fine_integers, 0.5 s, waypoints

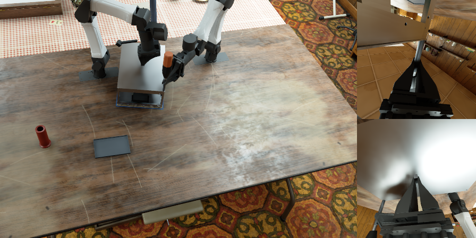R 174 -107 904, 4 19 -98, -96 26 1, 7. L 345 -47 933, 62 -78 -4, 78 62 -4, 9. Camera 1401 -410 2071, -58 25 -78, 29 95 9
17374,-10674,90398,-18111,23719,1857,718,34517,-4749,93311,6915,15066,-7242,929

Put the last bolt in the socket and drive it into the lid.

17455,-10687,90381,-18096,23635,1792,0,34444,-4817,93267,7124,14977,-7163,0
